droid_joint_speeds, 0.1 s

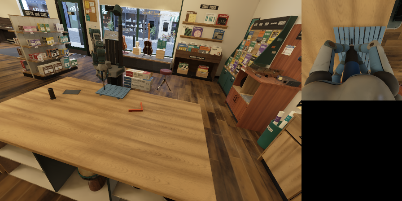R joints 1 -43 9 116 0 57 -94, 468 214 165, -1 -2 -100, -72 70 0, 25, tips 0 -23 156, 23 0 155, 0 22 156, -21 0 156. Torso joints 554. Base. Camera 1580 959 695, -84 -16 -51, -24 96 10

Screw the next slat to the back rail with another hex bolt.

[0.00, 0.00, 0.03, 0.02, 0.00, -0.05, 0.00, 0.93, 0.000, 0.000, 0.000, 0.000, 0.000, 0.000, 0.000, 0.000, 0.000, 0.000, 0.000, 0.000, 0.000, 0.000, 0.000, 0.00]
